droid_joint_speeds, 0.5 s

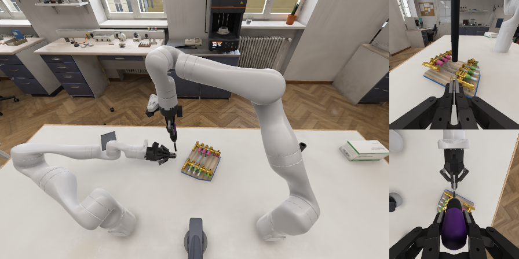R joints 36 41 -44 53 27 94 25, 391 119 322, 0 0 -100, 100 8 0, 35. L joints -63 91 -62 125 -1 20 115, 390 146 93, 8 -96 -25, -100 -9 0, 2. Camera -80 2 826, 68 2 -73, 3 -100 0

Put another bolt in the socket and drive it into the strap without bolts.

[0.00, 0.00, 0.00, 0.00, 0.00, 0.00, 0.00, 1.00, 0.00, 0.00, 0.00, 0.00, 0.00, -0.01, 0.00, 1.00]
